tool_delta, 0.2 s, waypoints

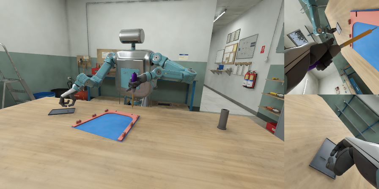R -502 321 849, 1 100 -8, -96 -1 -26, 0, tips 18 37 106, 19 58 108, 7 43 74. L -69 146 758, -39 35 -85, 91 2 -41, 0, tips 65 -96 79, 21 -30 76, 5 -27 63. Base. Camera 353, 1 24 97, 100 -4 0

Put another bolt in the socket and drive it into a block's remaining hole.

R500500500t500500500i499500499m500500500 L500510503500500500501t500501501i501500491m500495495
